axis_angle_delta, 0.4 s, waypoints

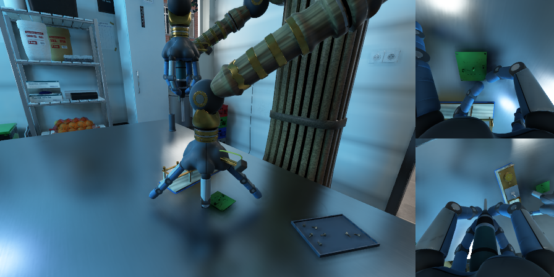R 579 -137 287, -1 -2 -100, 86 51 -2, 26, tips 0 -22 176, 23 0 175, 1 24 176, -23 0 176. L 676 151 14, 0 -1 -100, 58 81 -1, 14, tips 0 17 163, 146 0 157, 0 -17 163, -144 0 160. Base. Camera 945 519 345, -57 -76 -32, -80 60 1

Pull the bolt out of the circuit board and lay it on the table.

right position: 0.0 0.0 0.1; gripper: 1.1; thumb: -0.1 1.9 -1.3; index: -3.2 0.2 -2.2; middle: -0.1 -3.7 -2.7; ring: 3.4 0.2 -2.4
left position: 0.0 0.0 0.0; thumb: 0.0 0.0 0.0; index: 0.0 0.0 0.0; middle: 0.0 0.0 0.0; ring: -0.2 0.0 -0.2
